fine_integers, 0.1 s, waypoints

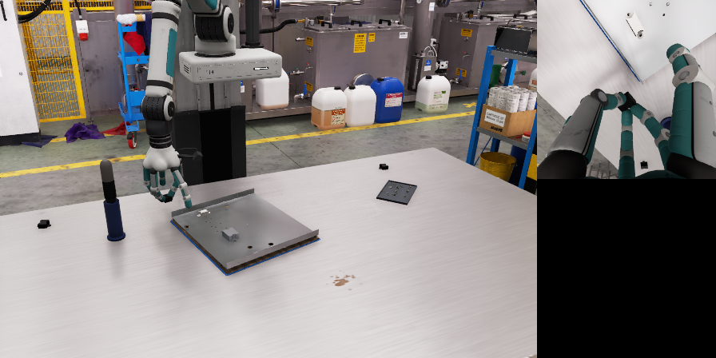R 480 -284 69, 1 -1 -100, 21 -98 1, 13, tips 0 -14 146, 89 -29 145, 8 12 146, -8 13 146, -89 -29 145. Base. Camera 1702 -468 650, -85 35 -40, 38 93 0
47995,-28354,6937,31147,3277,103,1310,0,-1441,14635,8852,-2917,14487,789,1201,14612,-804,1251,14567,-8877,-2888,14492,0,0,0

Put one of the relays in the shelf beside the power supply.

51250,-24092,7283,31188,3450,-28,71,0,-59,13855,8921,-2902,14483,364,114,13998,-297,182,13960,-8942,-2916,14492,-17,-4,1
